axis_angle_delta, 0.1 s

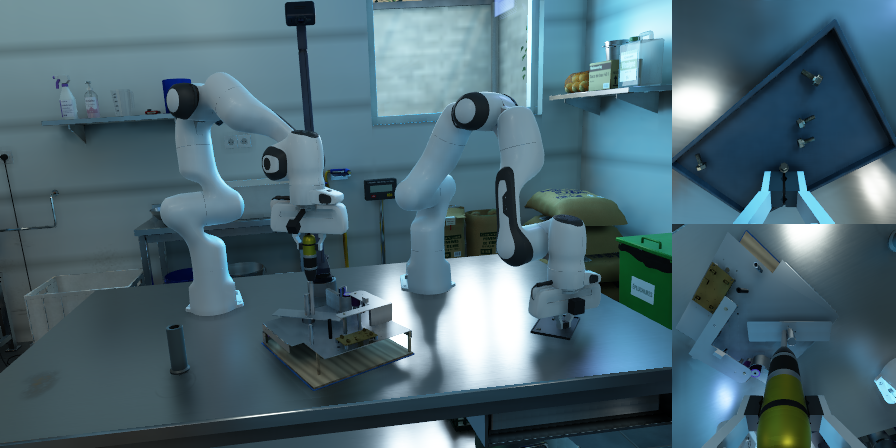R 407 -45 271, 1 -3 -100, -42 -91 3, 34. L 471 605 17, -1 -1 -100, -20 98 0, 2. Camera 1630 -83 572, -98 9 -20, 10 99 -6

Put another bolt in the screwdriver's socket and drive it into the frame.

right position: 0.0 0.0 -0.5; rotation: 0.92 -0.39 0.04 0.4; gripper: 2.4
left position: 0.0 0.0 0.0; gripper: 0.4
